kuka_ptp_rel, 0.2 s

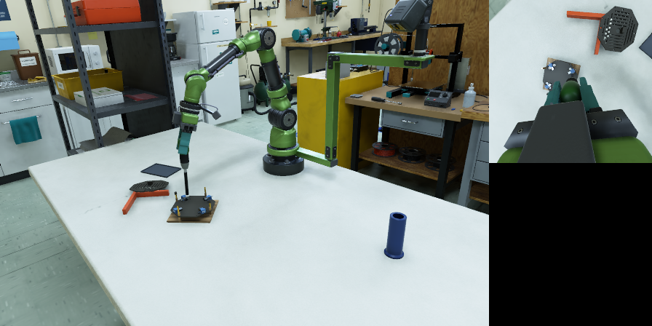R joints 9 10 10 104 -25 56 14, 442 -19 206, 30 -9 -95, -38 -92 -3, 36. Camera 946 965 590, -56 -73 -38, -77 63 -6

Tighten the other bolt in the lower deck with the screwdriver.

PTP_REL {A1 -0.11, A2 0.31, A3 -0.03, A4 0.40, A5 0.04, A6 -0.82, A7 0.53}
GRIP(0.0)
